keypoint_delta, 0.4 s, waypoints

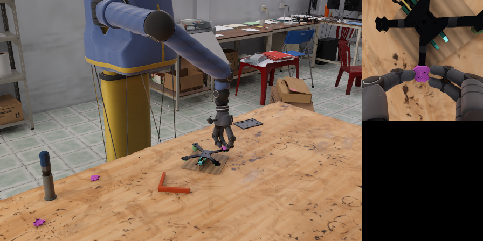R 212 838 1695, 9 97 -23, -39 25 88, 29, tips 0 -28 159, 15 24 160, -15 23 160. Base. Camera 893, 0 38 93, 100 0 0

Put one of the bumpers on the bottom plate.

R499503498494504512505497486t500504498i500497499m500497499 B500500500
